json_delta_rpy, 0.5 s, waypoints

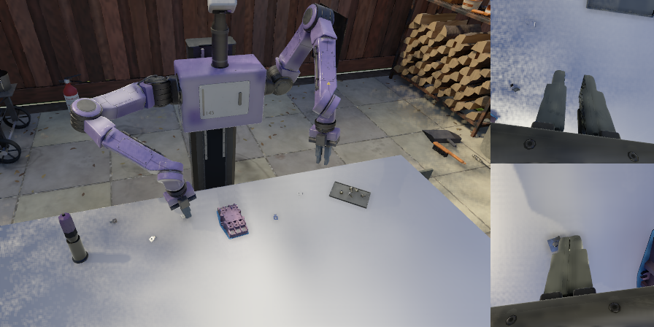R 436 -216 27, -4 20 -98, -20 96 21, 0. L 467 271 202, 15 6 -99, 69 70 15, 18. Base. Camera 1320 -309 958, -74 25 -62, 29 96 4

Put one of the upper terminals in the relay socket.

{"right": {"position": {"x": 7.5, "y": 89.8, "z": 45.8}, "rotation": {"roll": 23.7, "pitch": 5.4, "yaw": -1.8}}, "left": {"position": {"x": 42.7, "y": -59.6, "z": 8.8}, "rotation": {"roll": -32.8, "pitch": -12.2, "yaw": -9.2}}}
